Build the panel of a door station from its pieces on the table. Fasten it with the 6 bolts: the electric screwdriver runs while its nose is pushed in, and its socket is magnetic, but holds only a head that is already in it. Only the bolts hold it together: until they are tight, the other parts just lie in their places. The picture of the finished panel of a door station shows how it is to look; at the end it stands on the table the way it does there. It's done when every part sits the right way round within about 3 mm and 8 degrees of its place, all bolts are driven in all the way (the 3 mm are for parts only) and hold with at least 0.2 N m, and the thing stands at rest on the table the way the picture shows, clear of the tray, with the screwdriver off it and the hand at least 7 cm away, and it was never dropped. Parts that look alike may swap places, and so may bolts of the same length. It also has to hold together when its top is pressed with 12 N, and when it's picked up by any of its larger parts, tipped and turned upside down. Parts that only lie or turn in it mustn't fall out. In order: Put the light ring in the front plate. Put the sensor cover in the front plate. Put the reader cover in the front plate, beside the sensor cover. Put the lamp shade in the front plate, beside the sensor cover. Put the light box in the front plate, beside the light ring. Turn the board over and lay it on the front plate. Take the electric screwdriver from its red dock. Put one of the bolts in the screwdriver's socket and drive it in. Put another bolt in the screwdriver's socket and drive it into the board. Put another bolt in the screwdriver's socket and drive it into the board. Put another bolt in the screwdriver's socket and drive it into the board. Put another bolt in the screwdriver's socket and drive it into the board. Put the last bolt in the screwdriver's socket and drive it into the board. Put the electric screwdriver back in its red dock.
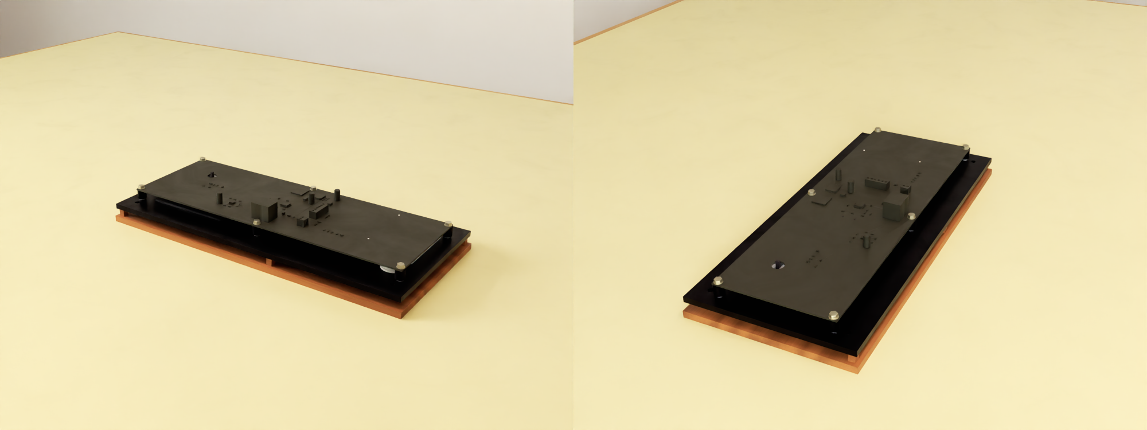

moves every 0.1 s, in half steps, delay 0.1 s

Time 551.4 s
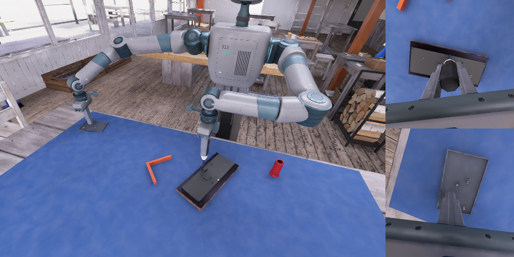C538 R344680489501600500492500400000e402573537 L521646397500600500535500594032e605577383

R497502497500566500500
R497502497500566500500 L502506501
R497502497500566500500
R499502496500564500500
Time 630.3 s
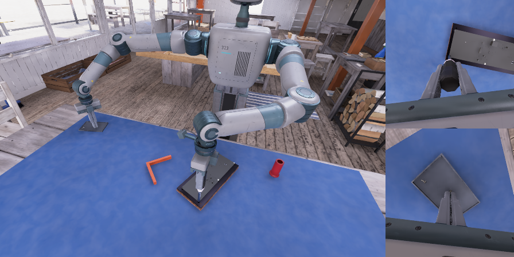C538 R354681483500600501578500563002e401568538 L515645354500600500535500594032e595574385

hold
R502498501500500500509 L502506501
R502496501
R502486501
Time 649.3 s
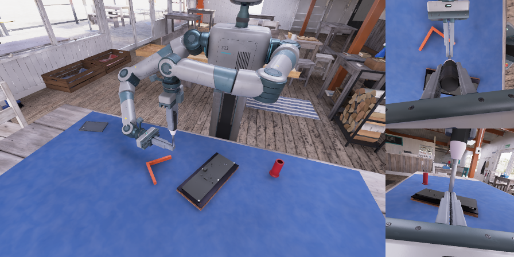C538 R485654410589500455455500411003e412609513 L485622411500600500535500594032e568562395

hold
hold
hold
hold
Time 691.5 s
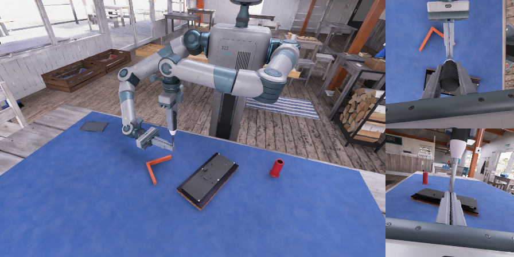C538 R485654410589501454454500411014e412608513 L485622411500600500535500594032e568562395

hold
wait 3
R501502504
R497504505
R486506510
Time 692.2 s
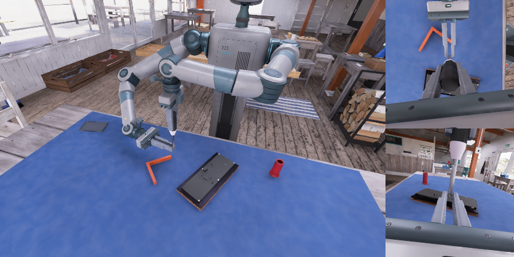C538 R485654411589501454454501411014e412609513 L485622411500600500535500594032e568562395

R472504517
R450502528 L507500489
R431502540 L515504473
R422502545 L523512447
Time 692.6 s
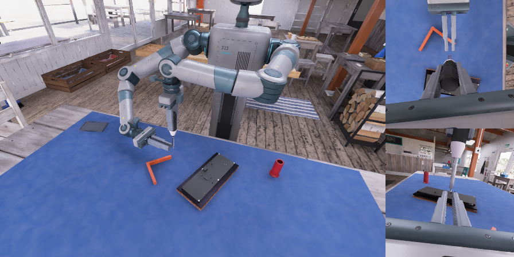C538 R477655415589501454454501411014e411607516 L485623409500600500535500594032e569563394

R422500545 L531520424
R432500538 L538526407
R442498530e494486508 L542528397
R459498523 L543528395
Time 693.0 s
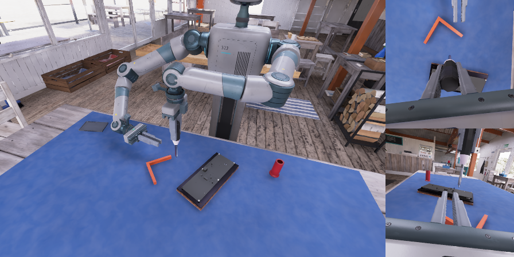C538 R464656421589501454454501411014e409604520 L491627394500600501535499594032e576565391

R472498517 L541528395
R485498511 L539528402
L537528409499500502500
L530532428
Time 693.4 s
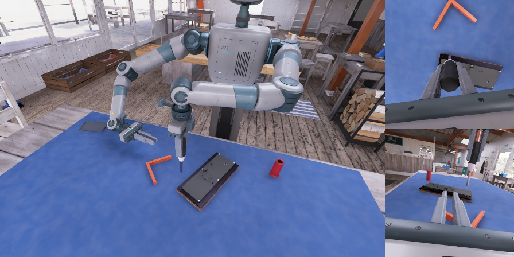C538 R460656423589501454454501411014e409602521 L497633377500600501535499594032e582567389

L524536449
L515536473498500501500
L507528488
L503518497
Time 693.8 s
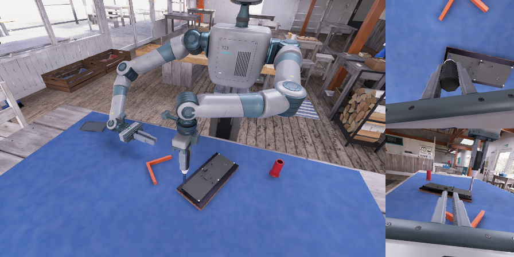C538 R460656423589501454454501411014e409602521 L500640370499600500535500594032e584570388

hold
hold
hold
hold
hold
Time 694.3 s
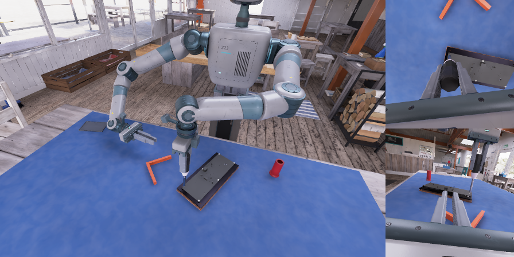C538 R460656423589501454454501411014e409602521 L500641369499600500535500594032e584571388

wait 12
L501496502
L497498503
L493500504
L491502505
L495502504
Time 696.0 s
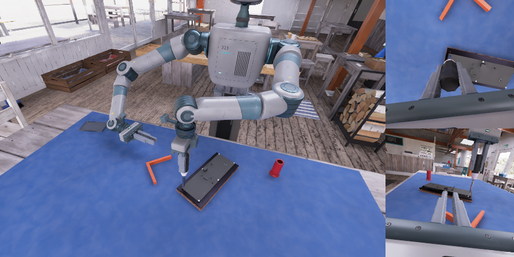C538 R460656423589501454454501411014e409602521 L498642370499600500535500594032e582571389

L497504503
L501504502
L502504501
L502504501
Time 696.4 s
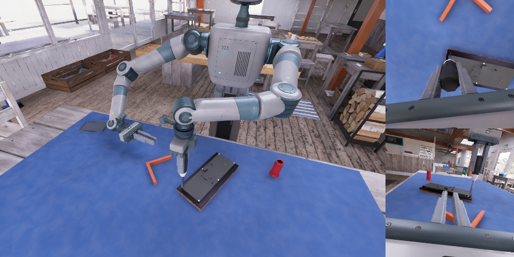C538 R460656423589501454454501411014e409602521 L498643370499600500535500594032e581572389

L502496501
hold
hold
hold
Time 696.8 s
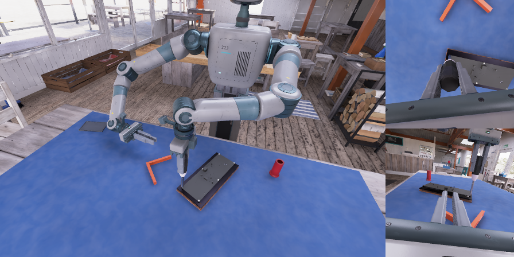C538 R460656423589501454454501411014e409602521 L498643370499600500535500594032e581572389

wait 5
L504498501
hold
hold
L504500501
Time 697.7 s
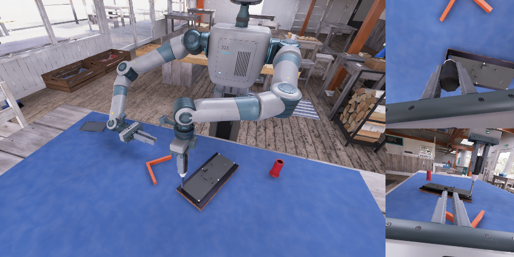C538 R460656423589501454454501411014e409602521 L498643370499600500535500594032e582572389

L506500500
hold
L504500501
L501498502
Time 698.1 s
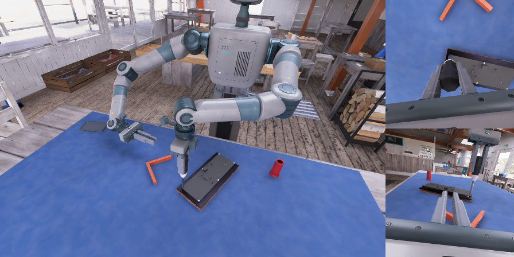C538 R460656423589501454454501411014e409603521 L498644370499600500535500594032e582573389

L499496504499500498500
L499496504
hold
hold
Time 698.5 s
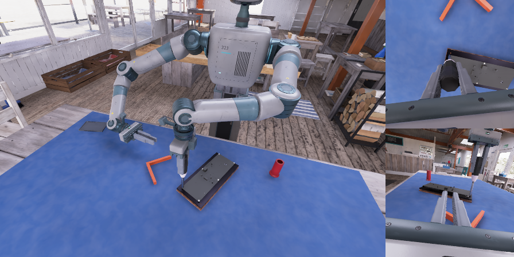C538 R460656423589501454454501411014e409602521 L498644370500600500535500594032e581572390

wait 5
L502498501
hold
L502500501
L503502503
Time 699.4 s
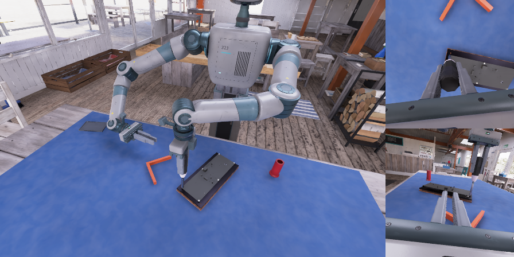C538 R460656423589501454454501411014e409602521 L498644370500600500535500594032e581573390

L503504503
L503506503
L503508503
L502508501
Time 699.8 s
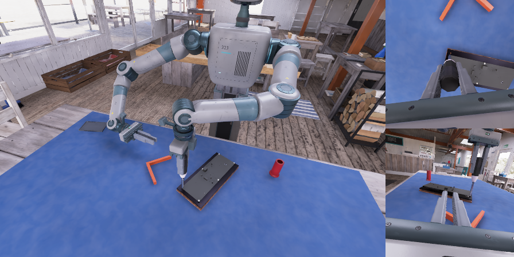C538 R460656424589501454454500411014e409602521 L498644370500600499535500594032e581573390

L502508501
hold
hold
L503506503
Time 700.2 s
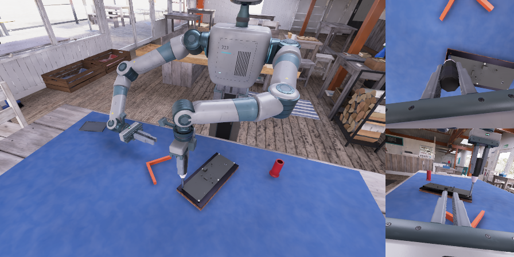C538 R460656424589501454454500411014e409603521 L498645370500600500535500594032e580573390

hold
hold
hold
L505506503
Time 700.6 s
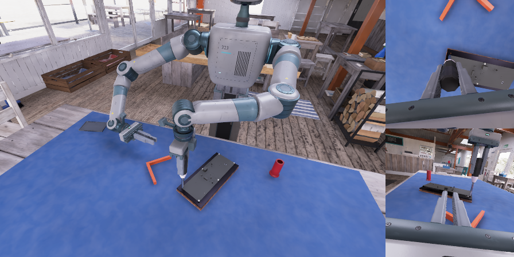C538 R460656423589501454454501411014e409603521 L498645370500600500535500594032e580573390

hold
L503508503
L502508501
hold
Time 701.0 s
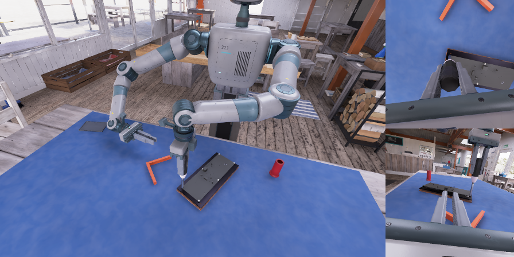C538 R460656424589501454454500411014e409603521 L498645370500600500535500594032e580573390

hold
hold
hold
hold
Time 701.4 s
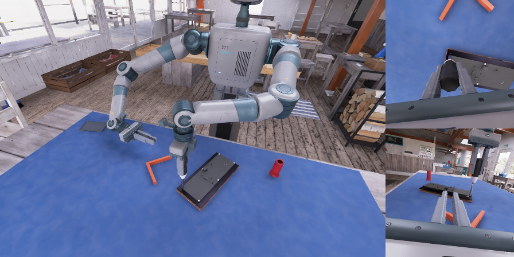C538 R460656424589501454454500411014e409603521 L498645370500600500535500594032e580573390

hold
L503506503
hold
hold
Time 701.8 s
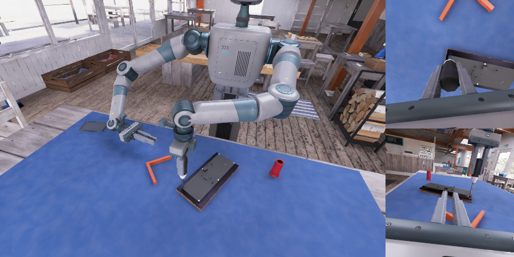C538 R460656424589501454454500411014e409603521 L498645370500600500535500594032e580573390

hold
L503508503
hold
hold
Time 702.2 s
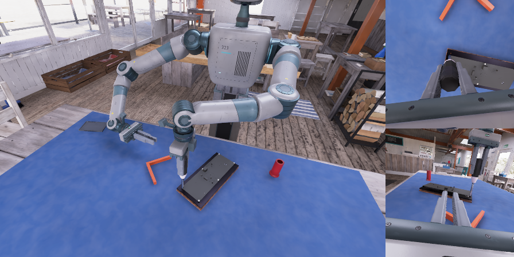C538 R460656424589501454454500411014e409603521 L498646370500600500535500594032e580574390

hold
hold
hold
hold
